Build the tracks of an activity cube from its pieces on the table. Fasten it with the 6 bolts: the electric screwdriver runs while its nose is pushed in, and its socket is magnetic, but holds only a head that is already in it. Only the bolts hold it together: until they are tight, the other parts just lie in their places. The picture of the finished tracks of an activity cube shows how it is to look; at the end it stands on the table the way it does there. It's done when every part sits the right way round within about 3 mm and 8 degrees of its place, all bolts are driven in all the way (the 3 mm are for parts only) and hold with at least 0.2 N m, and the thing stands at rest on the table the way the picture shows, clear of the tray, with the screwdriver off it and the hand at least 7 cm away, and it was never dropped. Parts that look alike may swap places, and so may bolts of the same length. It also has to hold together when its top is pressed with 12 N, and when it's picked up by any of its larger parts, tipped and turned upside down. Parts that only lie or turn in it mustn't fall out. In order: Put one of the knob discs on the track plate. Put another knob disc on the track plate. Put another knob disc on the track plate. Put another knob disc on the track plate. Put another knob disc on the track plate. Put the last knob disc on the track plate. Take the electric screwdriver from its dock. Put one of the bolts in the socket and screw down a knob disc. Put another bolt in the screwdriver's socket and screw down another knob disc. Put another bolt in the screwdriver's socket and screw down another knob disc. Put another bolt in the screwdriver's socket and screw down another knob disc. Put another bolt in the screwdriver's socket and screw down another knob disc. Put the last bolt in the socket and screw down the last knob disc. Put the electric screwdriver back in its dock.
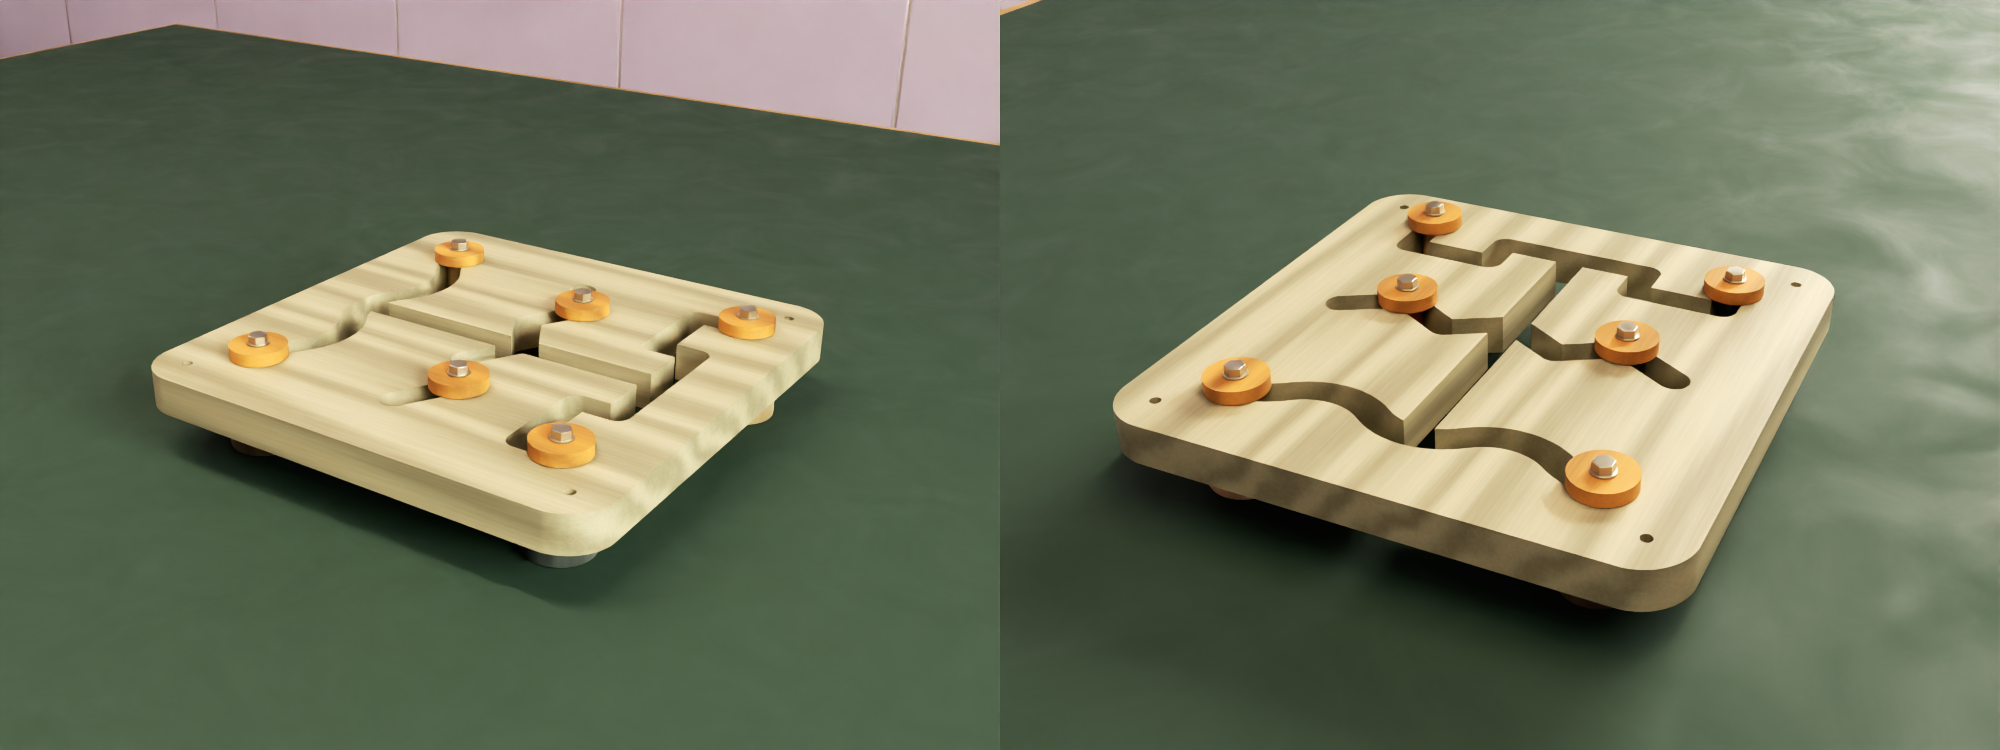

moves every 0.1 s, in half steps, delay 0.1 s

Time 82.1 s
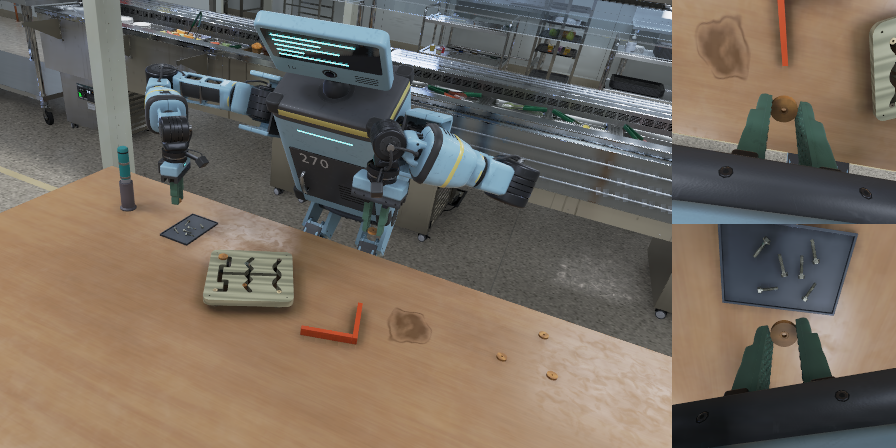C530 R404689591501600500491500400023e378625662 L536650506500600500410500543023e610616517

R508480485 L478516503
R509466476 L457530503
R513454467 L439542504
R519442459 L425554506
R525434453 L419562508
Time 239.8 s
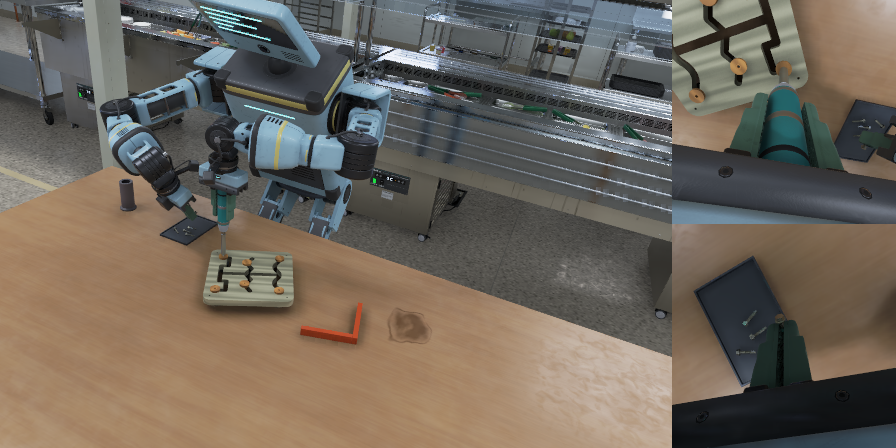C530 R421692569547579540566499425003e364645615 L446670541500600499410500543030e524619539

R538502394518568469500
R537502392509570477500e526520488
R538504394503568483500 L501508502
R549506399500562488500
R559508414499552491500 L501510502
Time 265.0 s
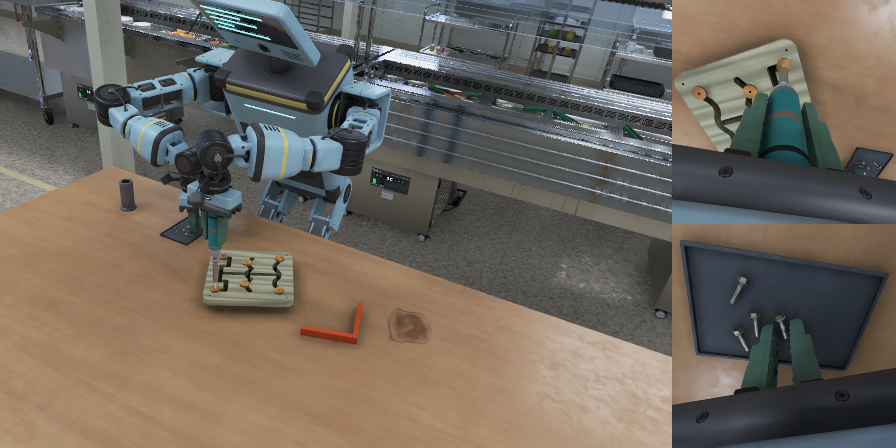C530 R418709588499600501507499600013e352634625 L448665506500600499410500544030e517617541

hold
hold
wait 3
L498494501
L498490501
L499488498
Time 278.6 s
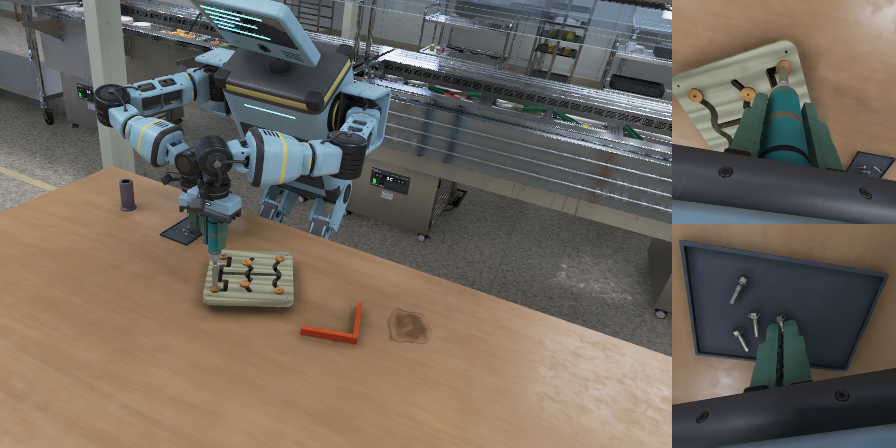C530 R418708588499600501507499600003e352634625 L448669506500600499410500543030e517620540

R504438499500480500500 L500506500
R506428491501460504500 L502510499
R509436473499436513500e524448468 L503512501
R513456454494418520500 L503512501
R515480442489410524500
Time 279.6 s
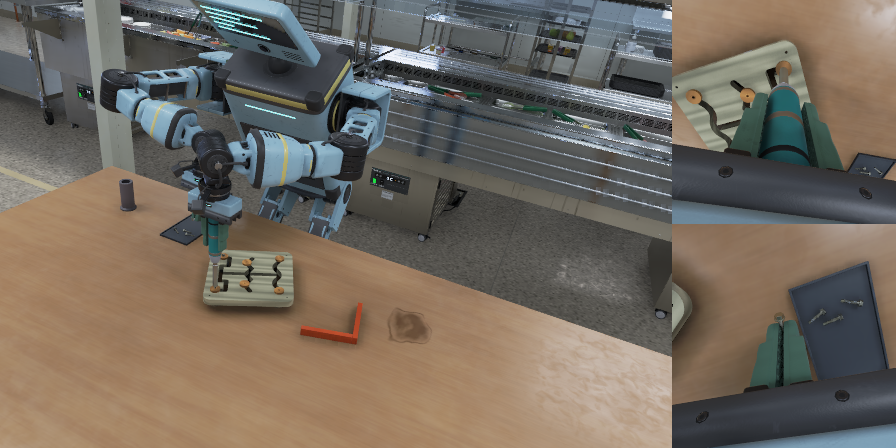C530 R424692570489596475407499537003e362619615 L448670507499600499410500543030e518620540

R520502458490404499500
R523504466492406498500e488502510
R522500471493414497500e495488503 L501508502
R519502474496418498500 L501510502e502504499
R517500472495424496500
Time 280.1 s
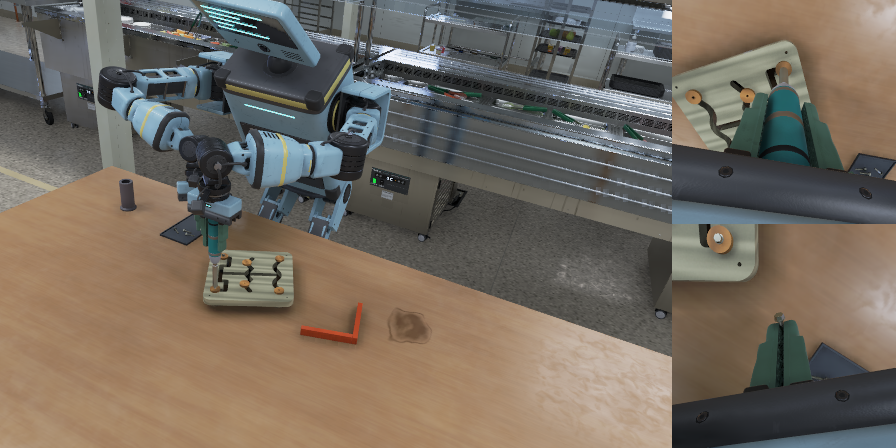C530 R429693561515594470411500454003e360618616 L448670507500600498410500543030e518621540

R518498469494426494500
R517506475495426492500
R518498469492428488500
R521500467492432484500e511574491
R533500455489440472500e522612490 L501510502
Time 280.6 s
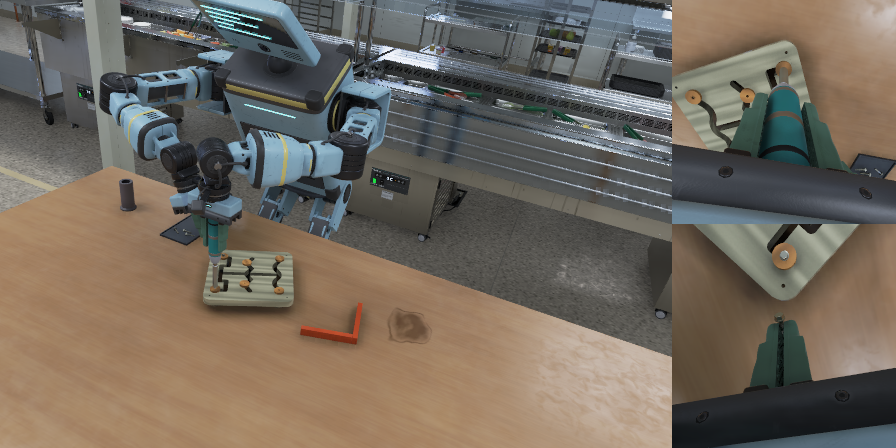C530 R434693552539590483460501408003e362628614 L448670507500600498410500543030e518620540

R541500438488452456500e544632488
R552498426488468446500 L503510501
R568498425491486442500
R576500436494498451500 L503510501
R571514466496502476500
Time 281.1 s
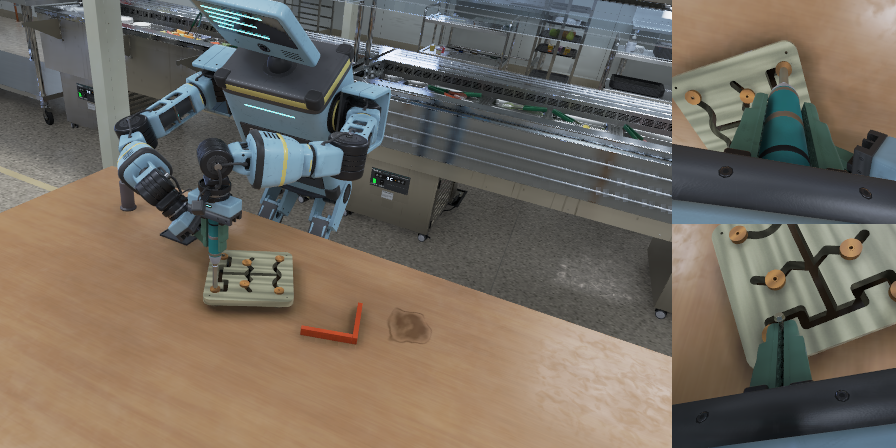C530 R448692535578562493491501400003e379654608 L448670507499600498410500543030e518620540

R553524487497502492500
R528532499 L501510502
R506532501 L500512500
R497522499
R499512498
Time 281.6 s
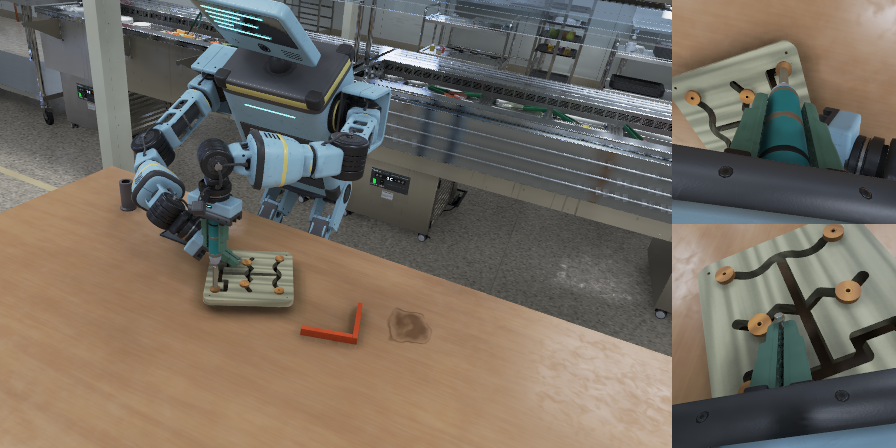C530 R457699532582556492490500401003e385659607 L448671507500600498410500543030e518620540

hold
hold
hold
L501512502
hold
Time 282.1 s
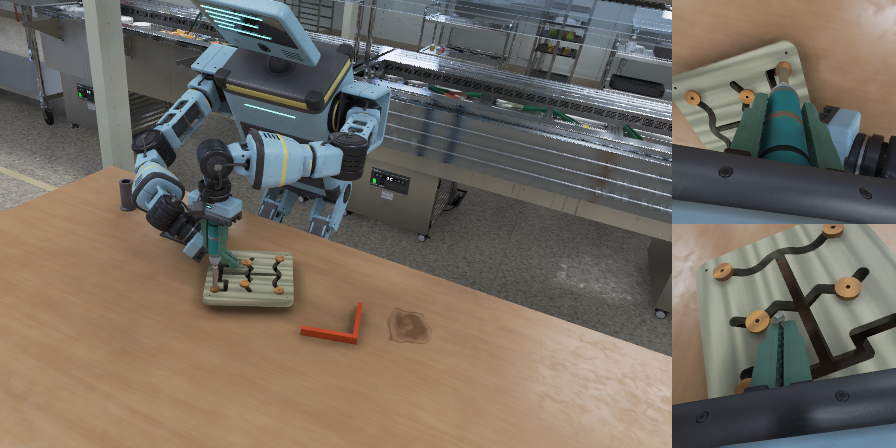C530 R457699532583555492490500400003e385659607 L448671507500600498410500543030e518620540

hold
hold
L500512500
hold
hold
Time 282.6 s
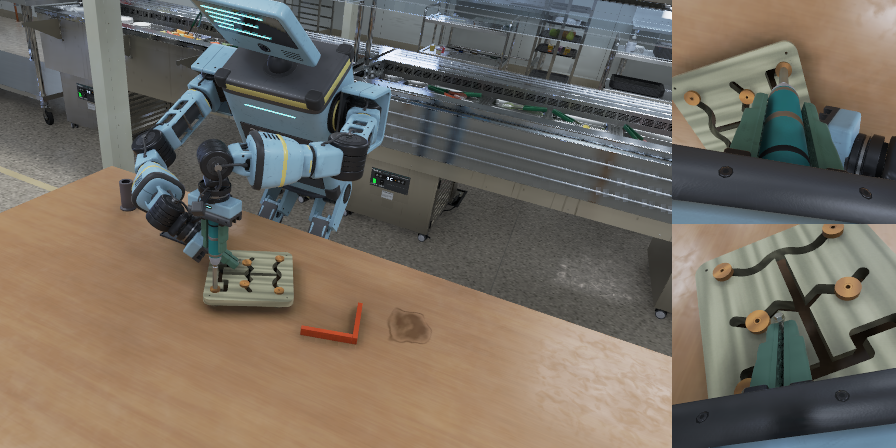C530 R457699532583555492490500400003e385659607 L448671507500600498410500543030e518621540

hold
hold
hold
hold
hold
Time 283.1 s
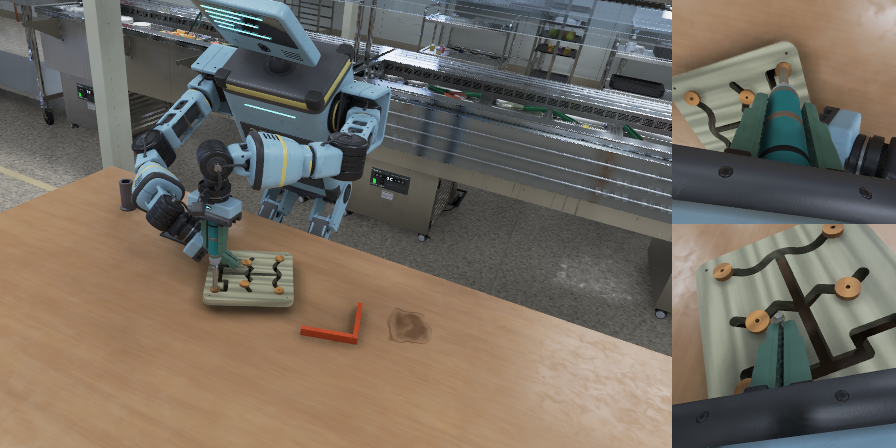C530 R457699532583555492490500400003e385659607 L448671507500600498410501543030e518621540

L503512501
hold
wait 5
L500504500
L500492500
L501474502
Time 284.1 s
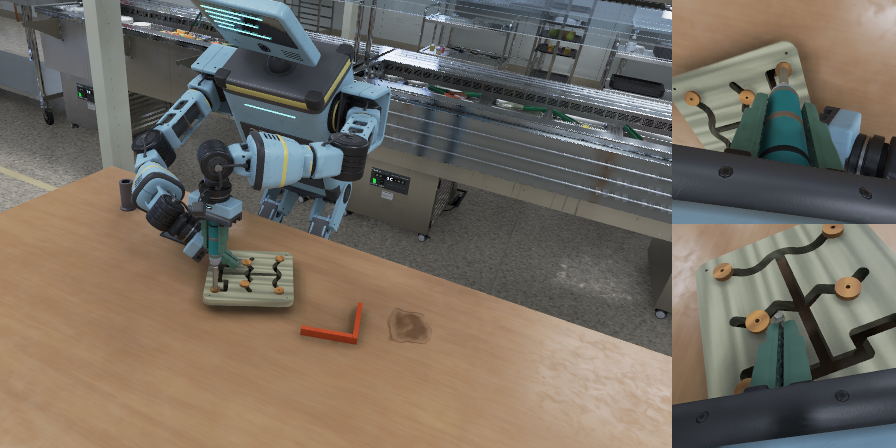C530 R457699532583555492490500400003e385659607 L448671507500600498410500543030e518620540

L503456501
R500510500 L502424503
R500508500 L503408508
R500502500 L509414525e512452504
R498490501 L518432546
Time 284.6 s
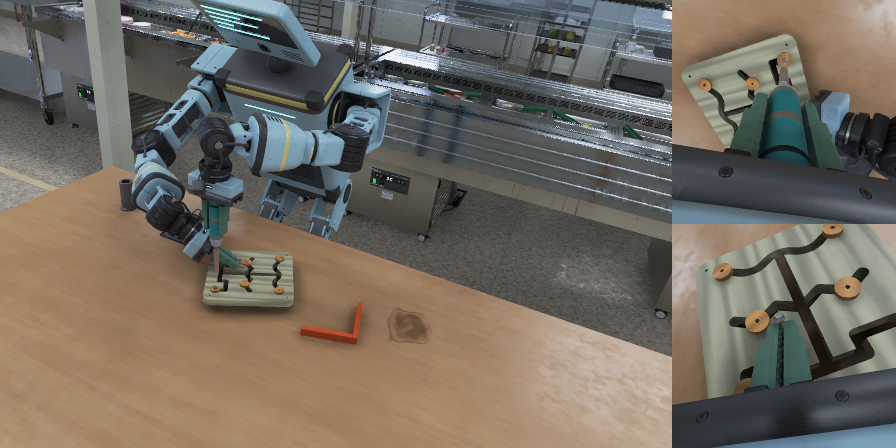C530 R457699532583555492490500400003e385658607 L448654508500600499410500543030e519611541

R504468502500500488500 L527462559
R510448505498500471500 L531488566
R514448507497500454500 L532500567
R518458510494500444500 L534502566e547500498
R515474509496500450500 L528504554
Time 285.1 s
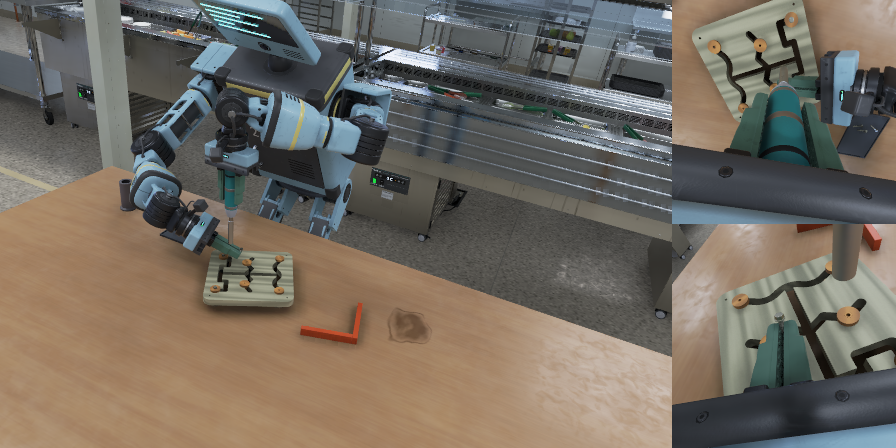C530 R460689533594534491490501401003e385665611 L456647525500600498410500543030e532609540

R509484506497500466500 L520502537
R504488502498500482500 L509500521
L503502508
R500500500
hold
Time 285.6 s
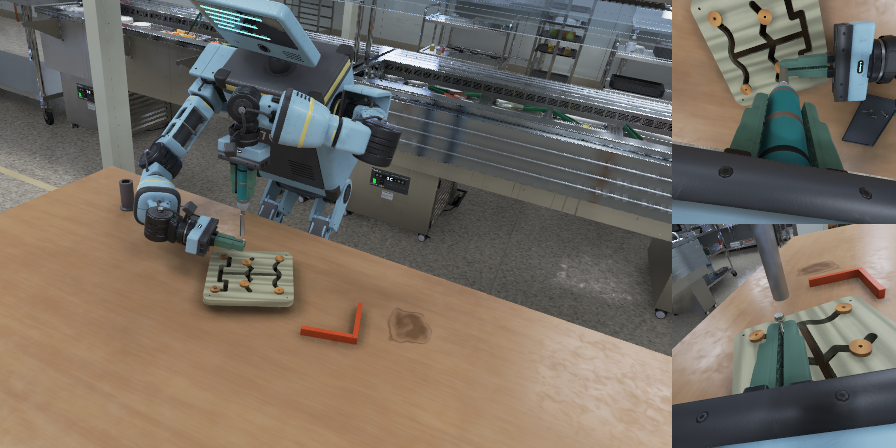C530 R461686534599512490490501401003e388670613 L460648532500600499410500543030e535610540

hold
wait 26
L501502502
L503508505
L503512508
L503510508
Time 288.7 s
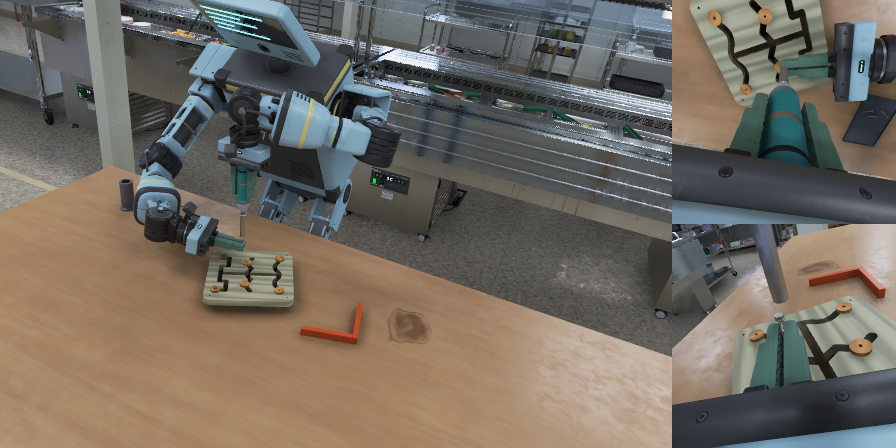C530 R461686534599513490490501400003e388670613 L460649532500600499410500543030e536611540

L502508506
L502508503
L501508502
L502506499
L502504499500506500500
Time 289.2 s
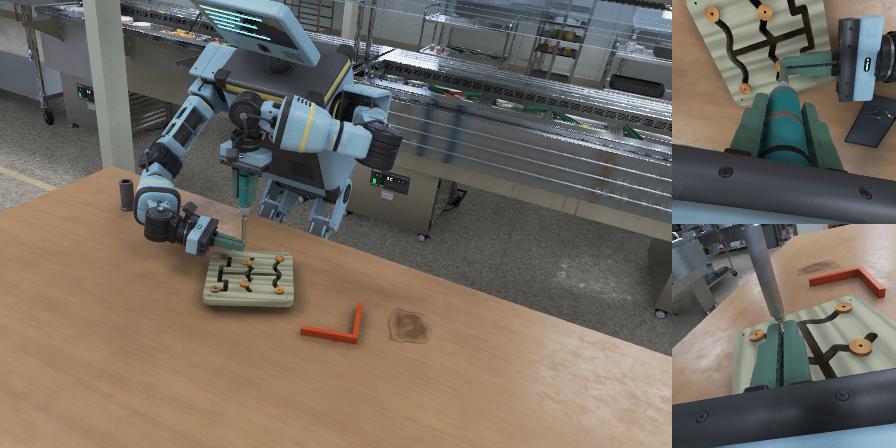C530 R461686534599513490490501400003e388670613 L460652533500600499410500543030e536612540

R500498500 L501502502500520500500
R500498500499500498500 L501502502500538500500e500498500
L500502500502558499500
L500502500502572499500
L500502500499576498500
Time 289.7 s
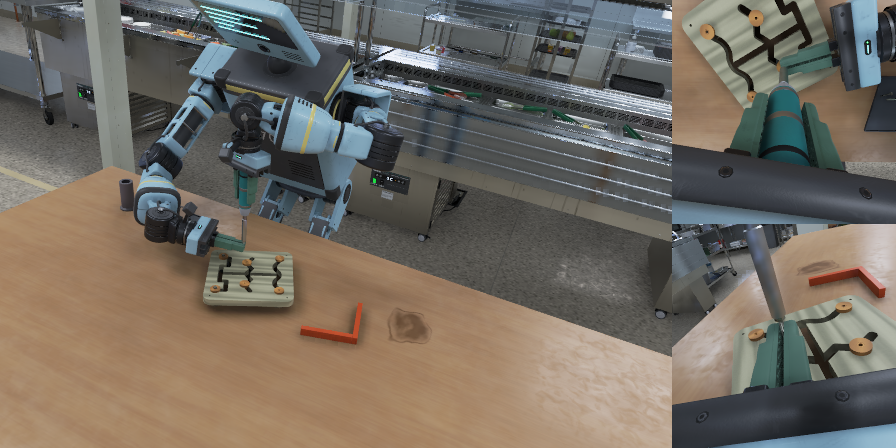C530 R461686534599512490490501400003e388671613 L460652533499600500430500571030e537613540

L501502502499576498500
L501502502502576499500e497502499
L500502500502576499500
L498500501500576500500
L499500503500568500500
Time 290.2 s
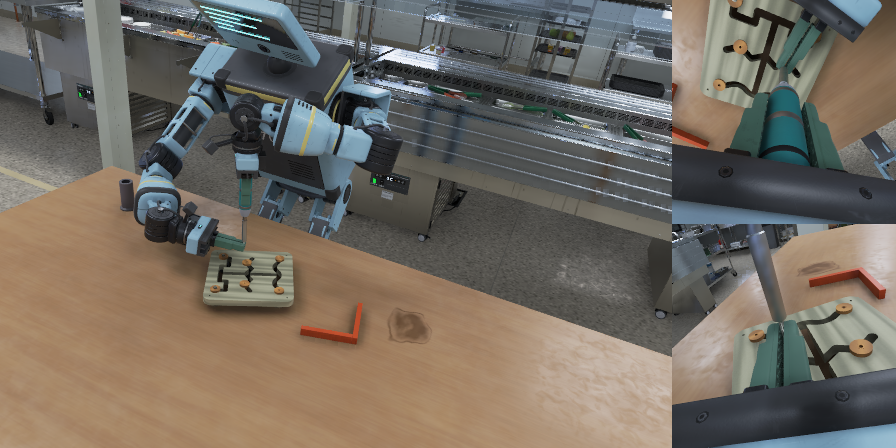C530 R461686534599512490490501400003e388671613 L460653534499600500494500600030e536615540

L501500502500550500500
L501498502500528500500
L498498501500504500500e498494501
Re500498500 L498500501502482499500
L500500500502466499500e500494500
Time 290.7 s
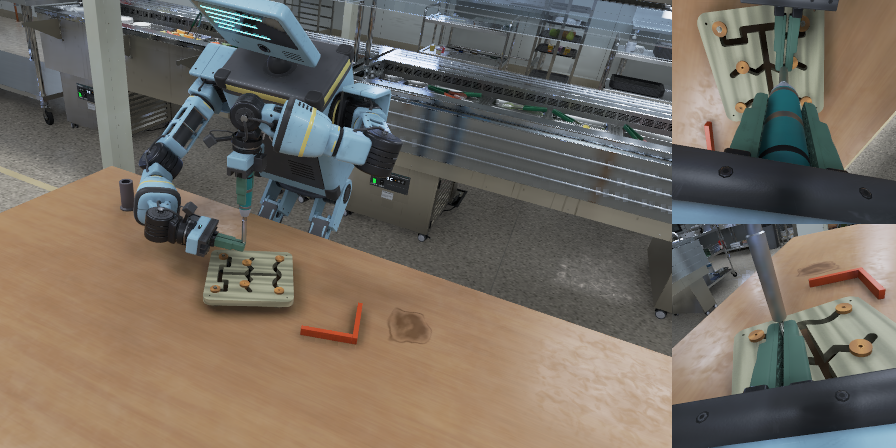C530 R461685534599512490490500400003e388670613 L460652534499600500522500598030e536615540

L500504500500462500500
L502494499500468500500
R500496500 L500496500500480500500
L500500500
hold
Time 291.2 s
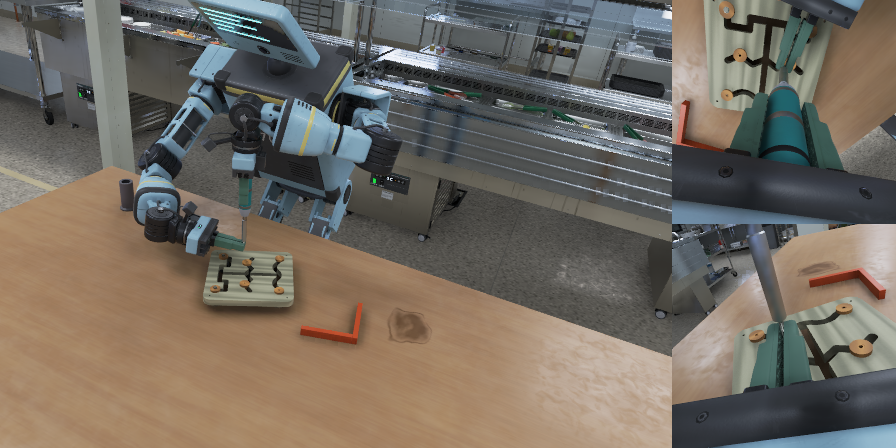C530 R461686534599512490490501400003e387671613 L460653534499600500496500600030e536614540

hold
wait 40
R500500500500500500514
R500500500500500500510
hold
hold
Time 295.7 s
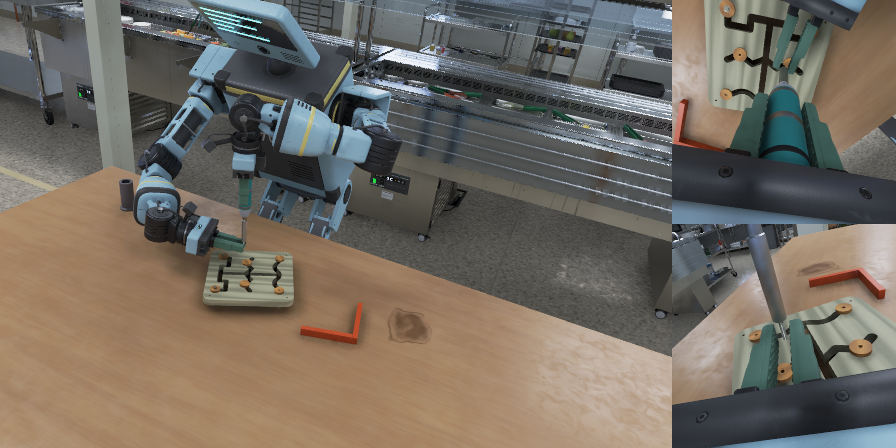C530 R461686534599512490490501400013e387671613 L460653534499600500496500600030e536614540

R494500502
R484500501
R464500504501498502500 L500498500500494500500
R441502508502494506500 L500500500500486500500
R424508519500482519500 L499502503500470500500
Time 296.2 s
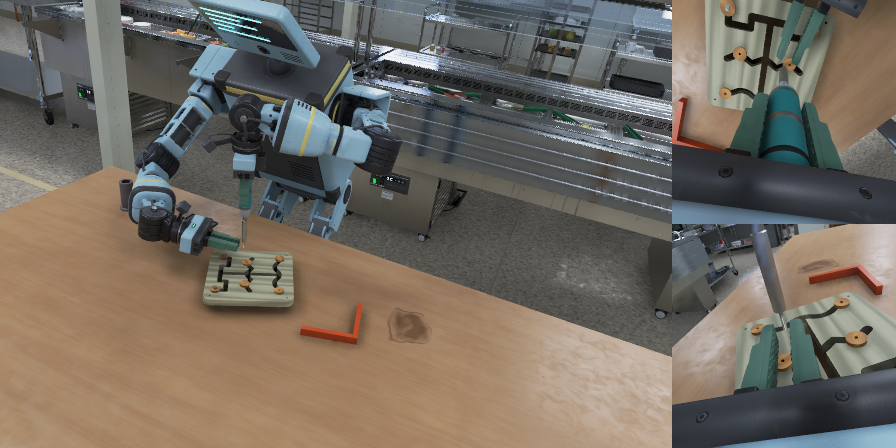C530 R454686535599514492492501400013e384670614 L460653534499600500491500600030e536614540

R420512535498464537500 L501504504500452500500
R427512550493450552497 L503506505500438500500
R439512557487442561507 L503508505500432500500
R446514557482440564500 L503508505500432500500e506496501
R453516552477438563500 L503510505500432500500
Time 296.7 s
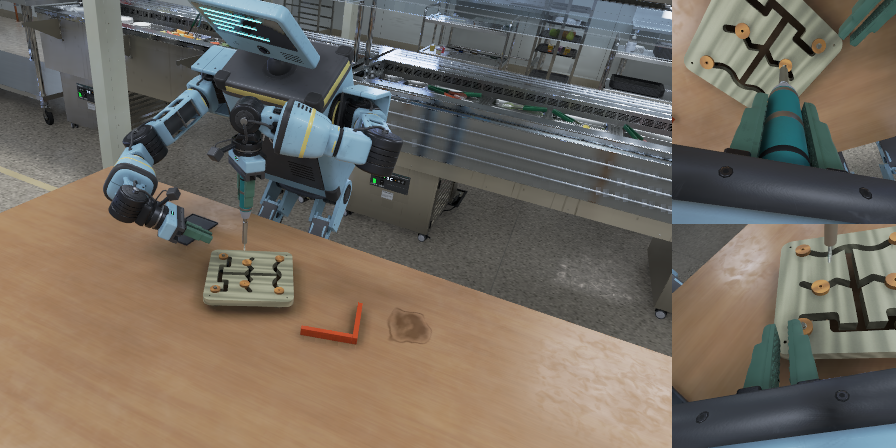C530 R435689547577558528535499407010e379652607 L461655535500600499439500580030e537615540

R455514551469436558500 L504516507500434500500
R456514550465432552500 L504526507500440500500
R456506546461430542500 L503524505500456500500e507504500
R457506545458428535500 L502524503500476500500
R455506544459424525500 L499514503
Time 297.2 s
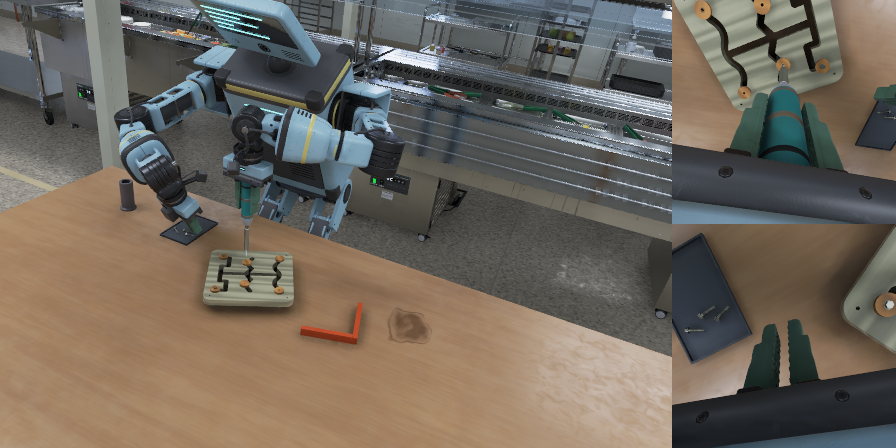C530 R423692560521593531585499447010e371640609 L462661536500600499410500544030e539616540

R453504545462422515500 L499506503500498500500
R455504548469420508500
R459506551475416502500 L500498500
R462510551480416499500
R461518550485416495500
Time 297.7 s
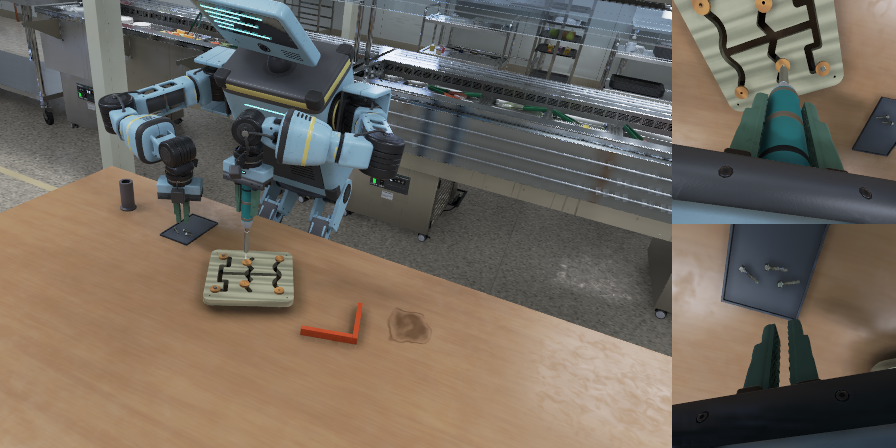C530 R411693573499600508598499522010e356637622 L462662536500600499410500543030e539617539

R465532542490428495500
R475550531493450497500
R486554519496472498500
R494540506497488499500
R498522501
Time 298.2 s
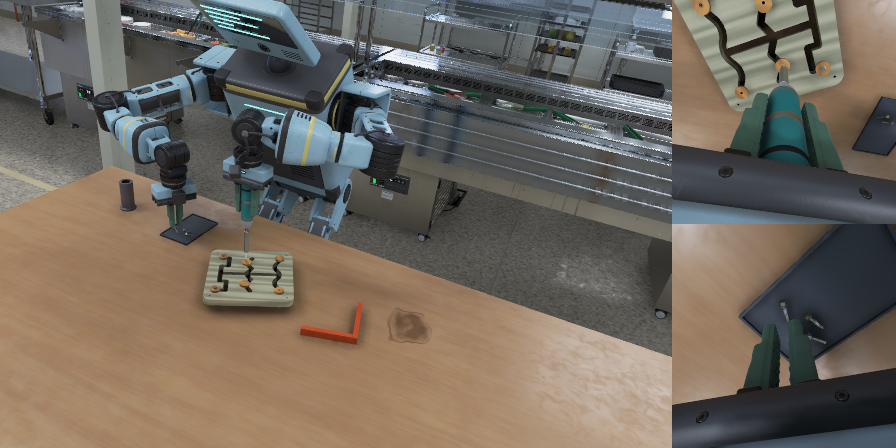C530 R406705580500600501580500559010e349642633 L462662536500600499410500543030e539617539

R502508499
hold
R500500500
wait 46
R500504500500498500500 L501500502
R503508501500496500500 L503502505
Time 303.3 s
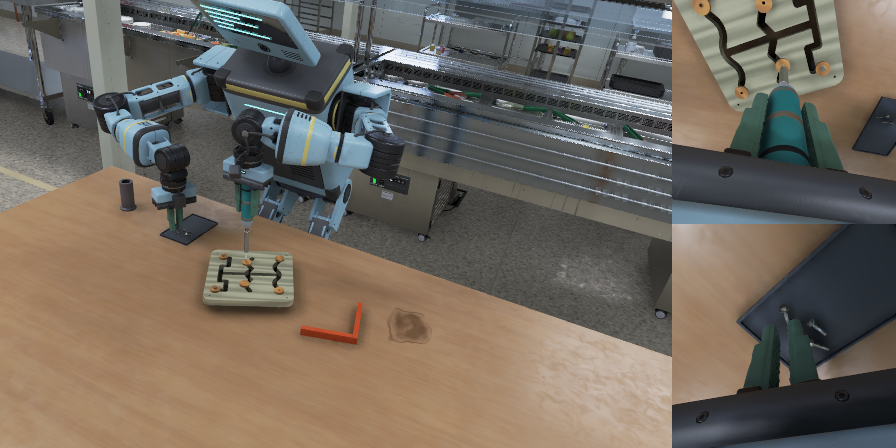C530 R406706580500600501580500559010e349643632 L462662536500600499410500543030e539617539

R501512502500496500500 L503504505
R499512503500496500500 L502506503
R499510503 L500506500
R501508502 L500504500
R500506500 L500504500
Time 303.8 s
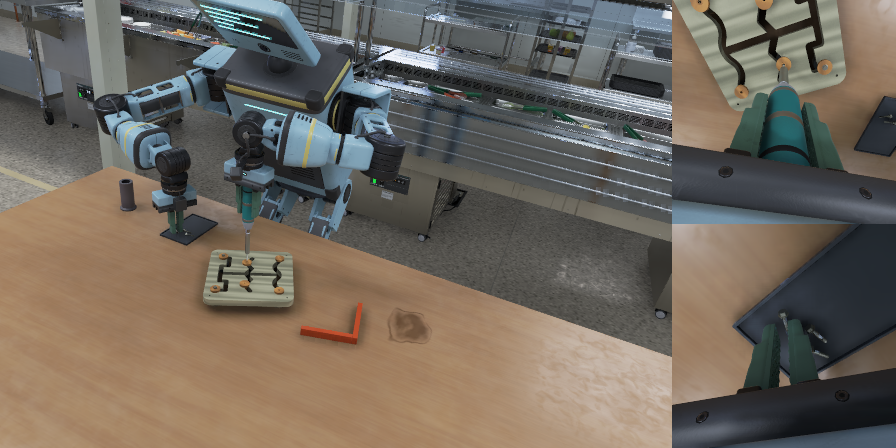C530 R406708580500600501579500562010e349644633 L462664537500600499410500543030e539618539

R500506500 L500504500
L499504498
L500504500
L500506500
L500506500
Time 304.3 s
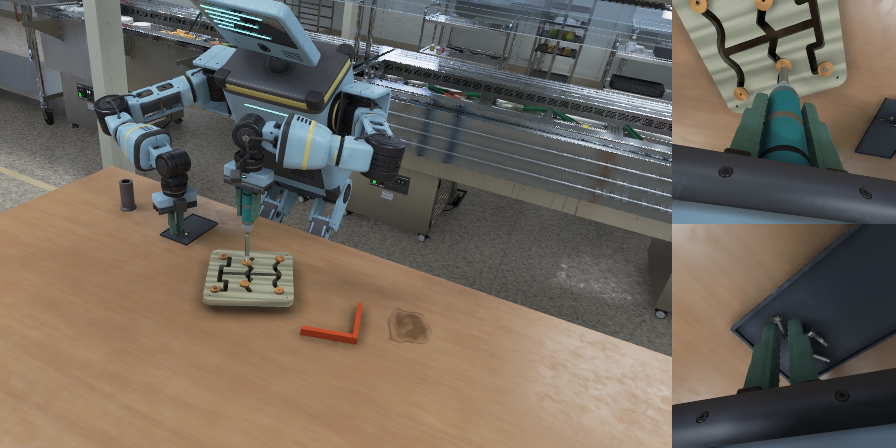C530 R406709580500600501579500562010e350644633 L462666537500600499410500543030e539619539

L500504500
L500504500
L501506502
L501508502
L498506501
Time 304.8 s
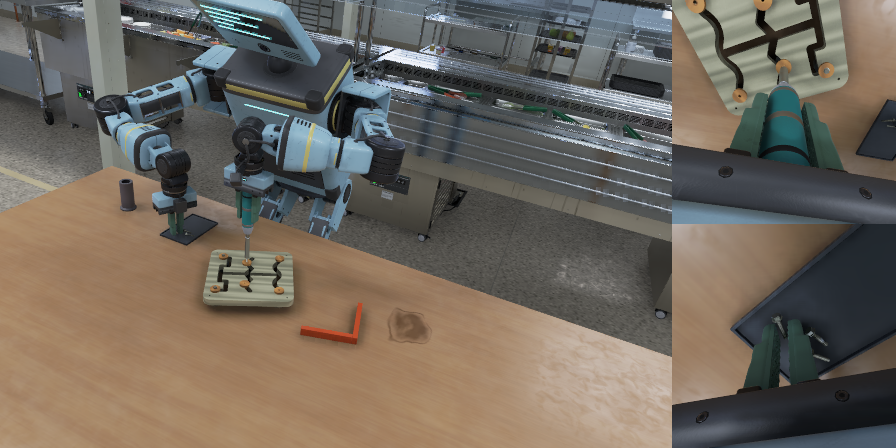C530 R406709580500600501579500562010e350644633 L462668537500600499410500543030e539620539

L498506501
hold
L500500500
hold
hold
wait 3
